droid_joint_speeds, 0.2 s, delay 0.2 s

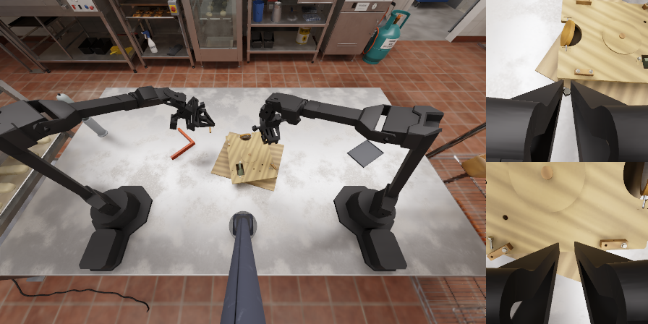R joints 55 23 82 0 75 -46, 328 -94 860, 0 0 -100, 98 18 0, 14. L joints 34 8 106 42 45 -72, 387 132 899, 9 -64 -77, -99 -16 1, 6. Head 0 60. Camera -93 0 1412, 50 0 -87, 0 -100 0

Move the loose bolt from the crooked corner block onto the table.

[0.04, -0.02, 0.03, 0.01, -0.01, 0.74, 0.80, 0.00, 0.00, 0.00, 0.00, 0.00, 0.00, 1.00, 0.00, 0.00]
